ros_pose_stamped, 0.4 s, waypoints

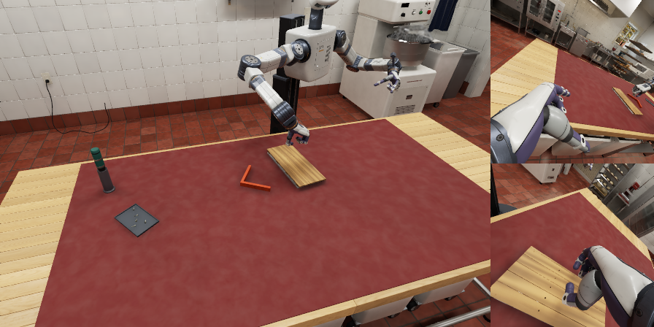R 382 -571 94, -6 -1 -100, 37 93 -4, 17, tips 17 24 107, 17 70 108, 7 43 74, -10 40 66, -21 39 60. L 446 192 164, -28 -86 -44, -95 31 1, 72, tips 15 12 123, 15 -106 124, 6 -43 74, -10 -40 66, -21 -39 59. Base. Camera 1014 -1553 833, -56 58 -59, 72 70 0
right_pose: {position: {x: 0.3820, y: -0.5711, z: 0.0945}, orientation: {x: -0.188, y: -0.982, z: 0.013, w: 0.029}}
right_gripper: {position: 0.0172}
right_thumb: {thumb_x: 0.0168, thumb_y: 0.0243, thumb_z: 0.1067}
right_index: {index_x: 0.0169, index_y: 0.0696, index_z: 0.1078}
right_middle: {middle_x: 0.0066, middle_y: 0.0435, middle_z: 0.0739}
right_ring: {ring_x: -0.0097, ring_y: 0.0404, ring_z: 0.0664}
right_little: {little_x: -0.0213, little_y: 0.0391, little_z: 0.0595}
left_pose: {position: {x: 0.4464, y: 0.1920, z: 0.1641}, orientation: {x: 0.501, y: -0.684, z: 0.310, w: 0.430}}
left_gripper: {position: 0.0719}
left_thumb: {thumb_x: 0.0148, thumb_y: 0.0124, thumb_z: 0.1229}
left_index: {index_x: 0.0152, index_y: -0.1055, index_z: 0.1237}
left_middle: {middle_x: 0.0065, middle_y: -0.0434, middle_z: 0.0741}
left_ring: {ring_x: -0.0097, ring_y: -0.0398, ring_z: 0.0663}
left_little: {little_x: -0.0209, little_y: -0.0389, little_z: 0.0592}
base: {forward: 0.0000, left: 0.0000, turn_left: 0.000}

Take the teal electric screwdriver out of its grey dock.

right_pose: {position: {x: 0.3820, y: -0.5712, z: 0.0944}, orientation: {x: -0.188, y: -0.982, z: 0.012, w: 0.029}}
right_gripper: {position: 0.0175}
right_thumb: {thumb_x: 0.0168, thumb_y: 0.0244, thumb_z: 0.1066}
right_index: {index_x: 0.0168, index_y: 0.0696, index_z: 0.1078}
right_middle: {middle_x: 0.0066, middle_y: 0.0435, middle_z: 0.0740}
right_ring: {ring_x: -0.0098, ring_y: 0.0405, ring_z: 0.0664}
right_little: {little_x: -0.0213, little_y: 0.0390, little_z: 0.0589}
left_pose: {position: {x: 0.5290, y: 0.0634, z: 0.1792}, orientation: {x: 0.478, y: -0.602, z: 0.398, w: 0.500}}
left_gripper: {position: 0.0718}
left_thumb: {thumb_x: 0.0149, thumb_y: 0.0125, thumb_z: 0.1230}
left_index: {index_x: 0.0149, index_y: -0.1058, index_z: 0.1237}
left_middle: {middle_x: 0.0064, middle_y: -0.0434, middle_z: 0.0742}
left_ring: {ring_x: -0.0097, ring_y: -0.0399, ring_z: 0.0663}
left_little: {little_x: -0.0208, little_y: -0.0388, little_z: 0.0592}
